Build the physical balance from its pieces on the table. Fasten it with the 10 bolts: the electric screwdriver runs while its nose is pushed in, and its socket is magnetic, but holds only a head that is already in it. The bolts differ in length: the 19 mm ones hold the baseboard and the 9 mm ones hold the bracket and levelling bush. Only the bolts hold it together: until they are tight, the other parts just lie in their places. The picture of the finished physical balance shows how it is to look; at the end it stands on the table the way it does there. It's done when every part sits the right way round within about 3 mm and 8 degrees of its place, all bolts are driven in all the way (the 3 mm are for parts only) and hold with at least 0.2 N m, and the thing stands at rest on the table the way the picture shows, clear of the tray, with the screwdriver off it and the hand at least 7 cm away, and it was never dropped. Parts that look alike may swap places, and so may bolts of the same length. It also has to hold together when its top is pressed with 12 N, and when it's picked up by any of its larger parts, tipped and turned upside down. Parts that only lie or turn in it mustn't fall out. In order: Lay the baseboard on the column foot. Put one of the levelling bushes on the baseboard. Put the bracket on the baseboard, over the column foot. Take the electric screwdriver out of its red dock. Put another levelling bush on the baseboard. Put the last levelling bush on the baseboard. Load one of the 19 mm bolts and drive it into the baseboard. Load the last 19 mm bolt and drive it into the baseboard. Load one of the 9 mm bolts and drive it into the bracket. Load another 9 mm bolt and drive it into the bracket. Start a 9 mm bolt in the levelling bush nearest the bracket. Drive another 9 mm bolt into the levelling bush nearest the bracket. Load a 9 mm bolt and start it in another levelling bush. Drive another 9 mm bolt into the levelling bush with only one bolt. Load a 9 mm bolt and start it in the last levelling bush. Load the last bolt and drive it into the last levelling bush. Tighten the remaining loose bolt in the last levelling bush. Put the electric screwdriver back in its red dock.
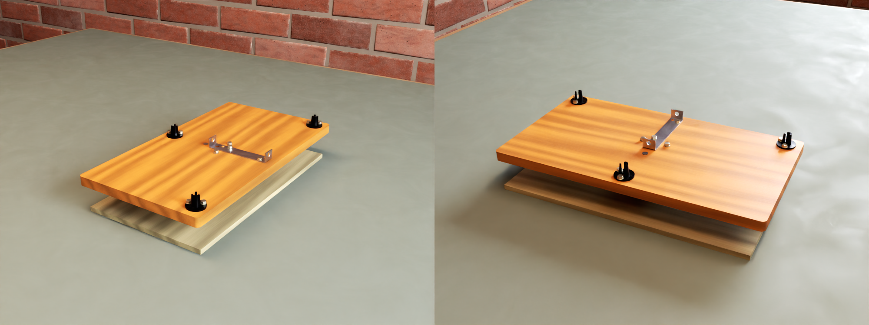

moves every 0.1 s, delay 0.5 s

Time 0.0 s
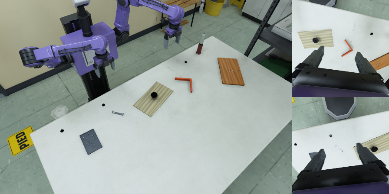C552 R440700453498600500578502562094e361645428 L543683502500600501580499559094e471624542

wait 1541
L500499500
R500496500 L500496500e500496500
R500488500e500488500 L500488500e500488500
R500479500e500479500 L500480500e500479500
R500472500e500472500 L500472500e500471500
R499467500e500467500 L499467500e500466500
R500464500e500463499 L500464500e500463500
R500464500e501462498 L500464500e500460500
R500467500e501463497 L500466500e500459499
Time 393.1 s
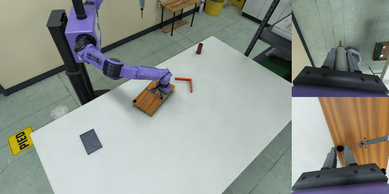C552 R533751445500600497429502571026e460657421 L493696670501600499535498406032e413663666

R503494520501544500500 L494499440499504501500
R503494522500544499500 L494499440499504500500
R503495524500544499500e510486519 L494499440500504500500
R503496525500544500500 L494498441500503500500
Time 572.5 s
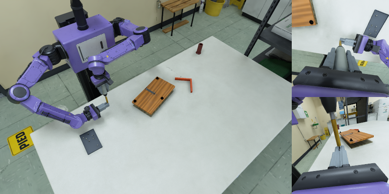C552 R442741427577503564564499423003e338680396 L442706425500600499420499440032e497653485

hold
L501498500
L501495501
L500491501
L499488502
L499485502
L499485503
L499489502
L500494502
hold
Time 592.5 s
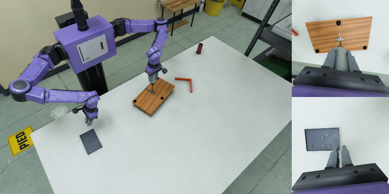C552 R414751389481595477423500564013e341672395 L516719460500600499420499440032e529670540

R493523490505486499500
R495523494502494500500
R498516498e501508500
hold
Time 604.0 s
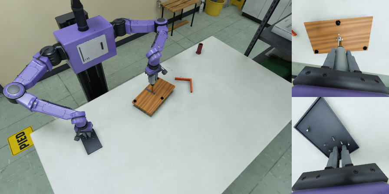C552 R411767380502600499400501491010e334679398 L516721459500600499420499440032e529670540

L499500500
R500500500500500500496
hold
L500501500500501501500
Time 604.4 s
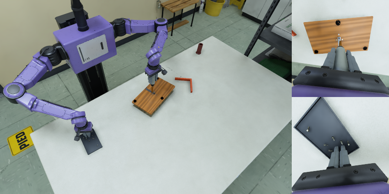C552 R411767380502600499400501491007e334679398 L516722459500600499420499440032e529671540

R500500500500500500509
hold
hold
hold
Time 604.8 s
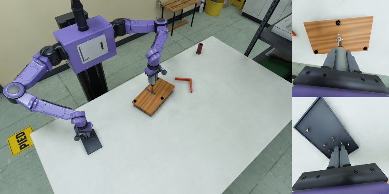C552 R411767380502600499400501491006e334679398 L516722459500600499420500440032e529671540

hold
hold
hold
hold
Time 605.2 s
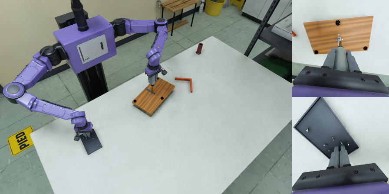C552 R411767380502600499400501491007e334679398 L516722459500600499419499441032e529671540

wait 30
R501497501
R501489501 L499503500
R507484504 L499504500
R522486511 L500505500
R537492519
R547498525e539502489
R546503524
R537510519
R524515512
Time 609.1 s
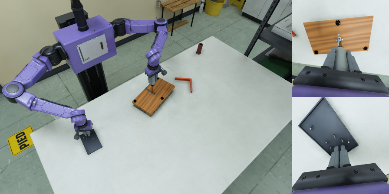C552 R413764381502600499400502491007e334678398 L516722459501600499419500441032e529671540

R511515506
R504512502500500499500
hold
R500502500500500499514 L500502500
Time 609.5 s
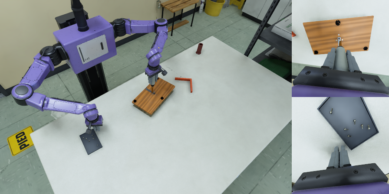C552 R428763389501600499400501491007e347678394 L516723459500600499419499441032e529671540

R500500500500500500506 L500500500
L500499500
R500500500500500500497
R500499500
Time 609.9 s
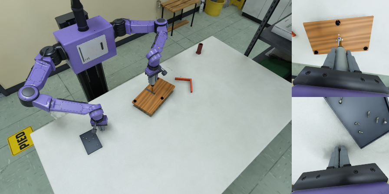C552 R433768391502600499400502491007e353680393 L516722459500600499419499441032e529671540

R499494500500500500497
R499490502500498500500
R498489508500494500497
R498491514500491500500e495499501
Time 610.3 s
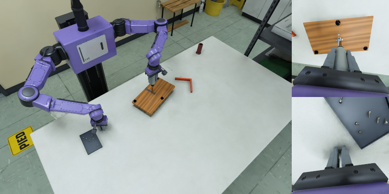C552 R433768391502600499400502491015e353680393 L516722459500600499419499441032e529671540

R497493516500490500500 Le500501500
R497495512500492500500
R498498507
hold
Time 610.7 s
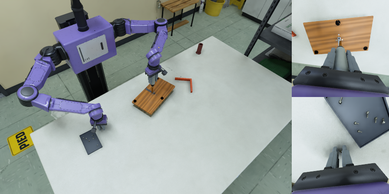C552 R432765392502600499401502488012e352679393 L516722459500600499419499441032e529671540

R500500501500499501504
R500500500
R500500500500500500497
hold
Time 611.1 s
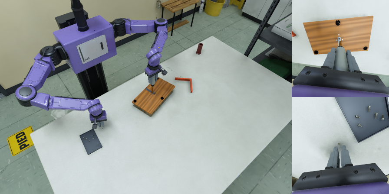C552 R431763397502600499402502479012e350680394 L516722459500600499419499441032e529671540

hold
hold
hold
hold
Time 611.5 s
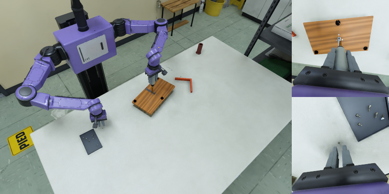C552 R431763397502600499403501478015e351680393 L516722459500600499419499441032e529671540

hold
hold
hold
hold
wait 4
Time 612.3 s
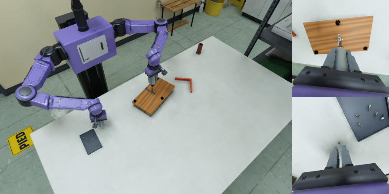C552 R431763397502600499402502478013e350680394 L516722459500600499419499441032e529671540

hold
hold
hold
hold
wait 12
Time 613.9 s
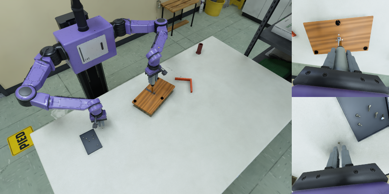C552 R431763397502600499402502478013e350680394 L516722459500600499419499441032e529671540

hold
hold
hold
hold
hold
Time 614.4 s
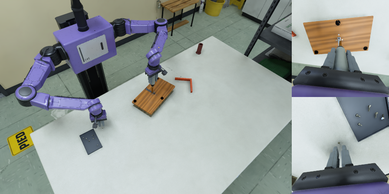C552 R431763397502600499402502478013e350680394 L516722459500600499419499441032e529671540

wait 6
R500501500500498500500
R500504499500492500500 L500503500
R500508499500487500500 L500505500
R500510500500488500500
R500511500500491500500
R500509500 L500503500
R500507500
hold
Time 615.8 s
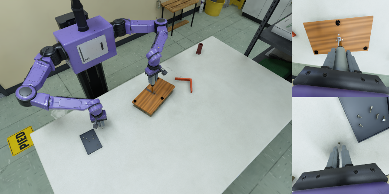C552 R431764397502600499404502473013e350680394 L516722459500600499419499441032e529671540

hold
hold
L500503500
hold
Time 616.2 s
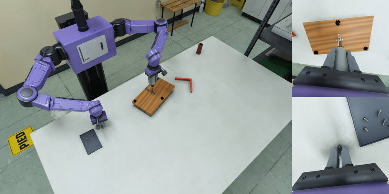C552 R431768397502600500407502463013e351681394 L516723459500600499419499441032e529671540

hold
L499503500
hold
L500504500
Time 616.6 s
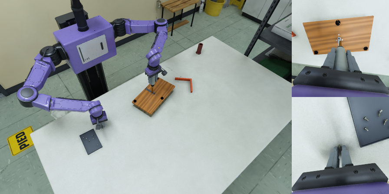C552 R431768397502600500407502463013e351682394 L516723459500600499419499441032e529671540

hold
hold
hold
hold
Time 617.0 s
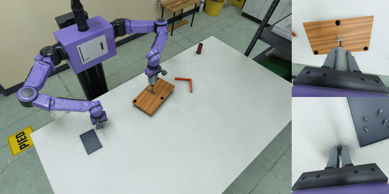C552 R431768397502600500407502463013e351682394 L516723459500600499419499441032e529671540

hold
hold
hold
hold
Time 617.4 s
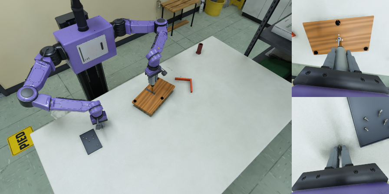C552 R431768397502600500407502463013e351682394 L516723459500600499419499441032e529671540

L500503500
hold
hold
hold
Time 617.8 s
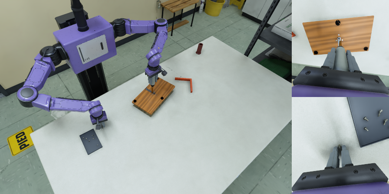C552 R431768397502600500407502463013e351682394 L516723459500600499419499441032e529671540

hold
hold
hold
hold
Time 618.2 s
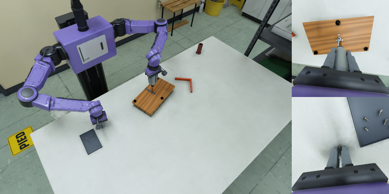C552 R431768397502600500407502463013e351682394 L516723459500600499419499441032e529671540

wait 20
L500503500500499500500
R500501499 L500502500500497500500
R500501499500500500497 L500500500500495500500
L500497500500495501500
L500494500
R499501499500500500496 L500490499
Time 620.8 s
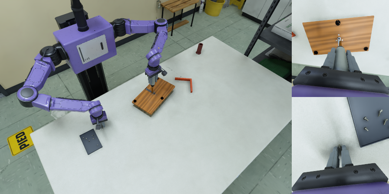C552 R431768397502600500407502463013e351682394 L516723459500600499419499441032e529671540

R499501499500500500509 L500486499
R499501500500500500497 L499488500
R500501500500500500497 L499492500
R500501500500500500497
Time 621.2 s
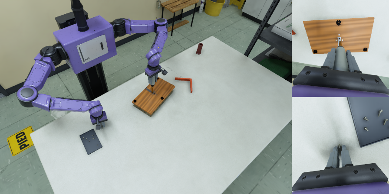C552 R431768397502600500407502463013e351682394 L516723459500600498422499437032e529671540

R500501500500500500497
hold
hold
hold
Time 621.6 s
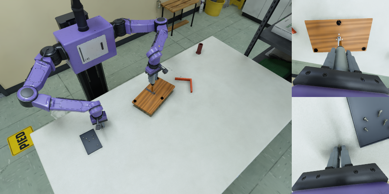C552 R431768397502600500407502463003e351682394 L516719459499600498423499436032e529669540

R499501500500500500496
hold
hold
R500501500500500500509 L500499500
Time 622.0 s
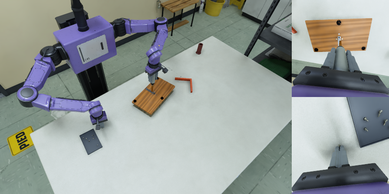C552 R431768397502600500407502463002e351682394 L516719459499600499423499436032e529669540

hold
hold
hold
hold
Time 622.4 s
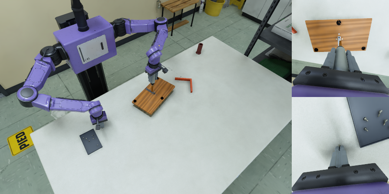C552 R431768397502600500407502463002e351682394 L516719459499600498423499436032e529669540

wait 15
R499500500
R499492500
R499484501499502500500
R499481502496514499500
R499484504491527499500 L498498500
R498488504487539499500e505490499 L493494498
R498489505484545500500 L486489494
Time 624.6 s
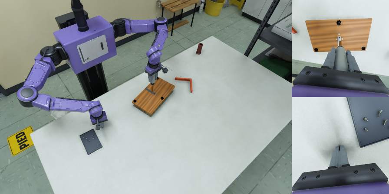C552 R431768397502600500407502463003e351681394 L516719459499600499423499436032e529669540

R496491505483548502500 L472487488500501499500
R496491506483550505500e537485498 L459486483e496491472
R494492507484550508500 L450486479500501500500
R494492509485550510500 L447485477500501501500
